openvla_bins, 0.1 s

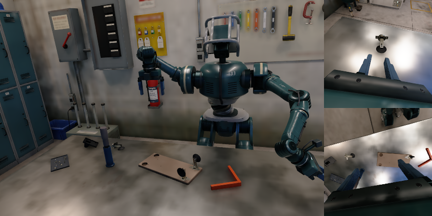R -53 -82 1257, 10 94 32, 93 3 -36, 110. L 649 271 923, 83 55 7, -23 45 -86, 36. Base. Camera 677, -10 -94 -32

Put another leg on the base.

128 128 128 128 128 128 255 141 130 124 118 125 123 83 128 128 128
